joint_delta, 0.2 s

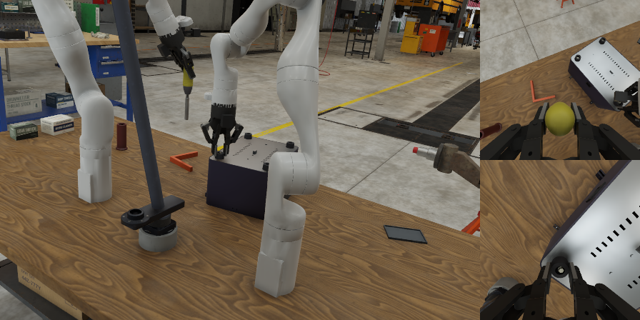R joints 44 26 -19 99 10 58 -13, 296 35 189, 0 0 -100, 80 -60 0, 26. L joints 23 -20 12 115 -3 55 14, 377 255 385, 46 -20 -87, -41 -91 0, 34. Camera -730 -706 627, 79 51 -35, 57 -82 10

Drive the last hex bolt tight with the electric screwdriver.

R502499499498499503499489 L499499498499502501498467
